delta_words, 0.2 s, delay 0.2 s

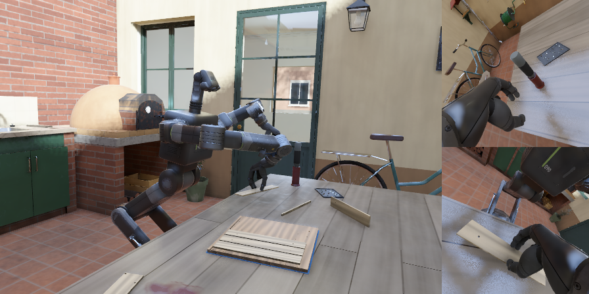R 171 371 1410, 0 100 0, -69 0 72, 27, tips 15 24 124, 23 66 124, 7 68 125, -10 43 56, -22 42 51. L 287 244 1778, -1 100 1, -100 -1 -6, 39, tips 15 -20 124, 24 -74 126, 6 -74 126, -10 -40 66, -21 -39 60. Base. Camera 1198, 0 14 99, 100 -3 0

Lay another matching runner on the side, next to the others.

R right 1 up 9 near 79 cw 25 close 15t501512497i500497499m500492497r500500501l500500500 L near 1t500501500i500500500m500500500r500501501l500499499
